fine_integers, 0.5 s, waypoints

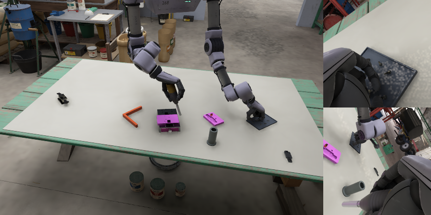R 439 -140 238, 40 10 -91, 17 97 18, 22, tips 15 27 124, 22 65 126, 5 63 125, -12 57 122, -31 59 109. L 474 334 11, -1 -4 -100, -21 -98 4, 1, tips 15 -35 108, 22 -58 109, 5 -44 74, -11 -40 66, -27 -38 59. Base. Camera 1276 -506 827, -77 28 -58, 33 94 1
43855,-14043,23762,2780,27198,1972,2242,1517,2686,12449,2209,6532,12567,500,6325,12519,-1169,5746,12184,-3063,5926,10925,47392,33446,1131,30838,-3251,-156,136,1542,-3471,10787,2191,-5842,10937,500,-4374,7380,-1129,-3982,6578,-2703,-3755,5943,0,0,0

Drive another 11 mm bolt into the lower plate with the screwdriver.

43833,-14050,23852,2777,27210,1976,751,2087,6587,10748,2010,3936,11548,400,5356,12109,-1195,5740,12186,-3102,5915,10927,47411,33344,15,30851,-3116,-153,151,1552,-3522,10787,2234,-5845,10935,500,-4375,7355,-1146,-3980,6588,-2735,-3758,5905,-3,7,3
